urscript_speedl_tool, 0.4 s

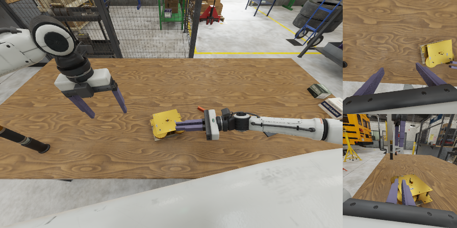R 33 468 271, -96 27 8, 10 8 99, 12. L -243 360 273, 0 100 0, 98 0 20, 110. Base. Head -12 54. Camera 569, 0 81 59, 100 0 0

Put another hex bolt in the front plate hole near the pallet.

speedl(in_tool([-0.050, 0.050, -0.202, -0.18, -0.53, 0.76]), a=5) # right
rq_move(207) # right
speedl(in_tool([0.000, 0.000, 0.000, 0.00, 0.00, 0.00]), a=5) # left
rq_move(35) # left
set_base([0.000, 0.000, 0.000])
set_head([0.00, 0.00])
